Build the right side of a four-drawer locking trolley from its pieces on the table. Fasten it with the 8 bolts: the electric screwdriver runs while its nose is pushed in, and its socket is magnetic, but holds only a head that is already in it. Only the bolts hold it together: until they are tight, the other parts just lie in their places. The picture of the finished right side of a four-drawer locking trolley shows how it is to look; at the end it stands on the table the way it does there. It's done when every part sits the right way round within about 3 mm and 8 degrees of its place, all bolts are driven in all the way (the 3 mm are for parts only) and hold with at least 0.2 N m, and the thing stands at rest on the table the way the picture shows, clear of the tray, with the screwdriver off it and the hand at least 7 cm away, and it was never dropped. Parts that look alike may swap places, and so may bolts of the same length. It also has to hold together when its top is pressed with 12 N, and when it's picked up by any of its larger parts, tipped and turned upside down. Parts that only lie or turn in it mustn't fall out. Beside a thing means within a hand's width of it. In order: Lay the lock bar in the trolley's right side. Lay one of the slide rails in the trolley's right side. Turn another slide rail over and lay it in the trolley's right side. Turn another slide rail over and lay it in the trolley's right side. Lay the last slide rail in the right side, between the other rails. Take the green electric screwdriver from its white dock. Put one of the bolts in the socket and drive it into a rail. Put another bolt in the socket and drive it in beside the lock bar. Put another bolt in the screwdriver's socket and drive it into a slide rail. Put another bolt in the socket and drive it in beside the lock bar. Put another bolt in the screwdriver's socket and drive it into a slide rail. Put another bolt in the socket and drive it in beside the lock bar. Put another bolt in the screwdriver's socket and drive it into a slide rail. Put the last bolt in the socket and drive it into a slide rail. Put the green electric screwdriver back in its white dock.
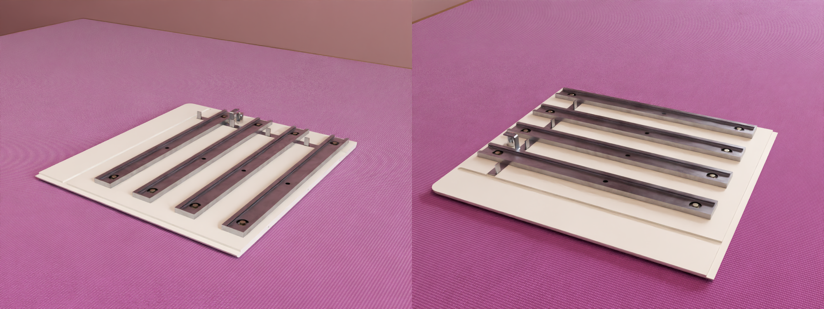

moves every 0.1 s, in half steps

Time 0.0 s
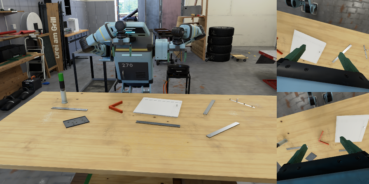C520 R469579657500600500600500490110e402559674 L570593664500600500600500490110e621546721

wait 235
B501501500
B502504500
B504509500
B507513500
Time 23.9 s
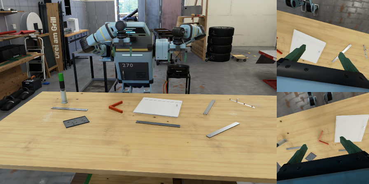C520 R470579656500600500600500490110e404559673 L571593663500600500600500490110e623546720

B509517500
B511521500
B513525500
B515527500
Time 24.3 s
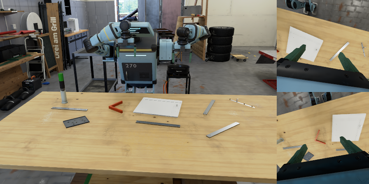C520 R478579650500600500600500490110e412559668 L580593658500600500600500490110e631546715

B516530500
B517532500
B518534500
B519536500
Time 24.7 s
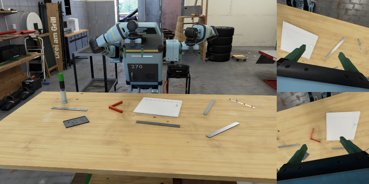C520 R492579642500600500600500490110e425559659 L593593649500600500600500490110e644546706

B519537500
B520538500
B520538500
B520538500
